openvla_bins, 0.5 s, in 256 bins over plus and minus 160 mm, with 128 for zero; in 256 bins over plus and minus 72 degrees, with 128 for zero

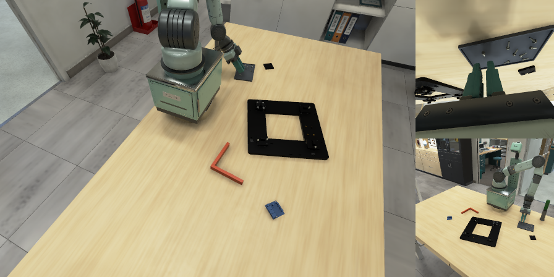R 173 -360 1160, 56 62 55, 26 -76 59, 12. Camera 743, -1 -61 -79

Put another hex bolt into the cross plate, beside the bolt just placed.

129 134 138 128 128 128 33
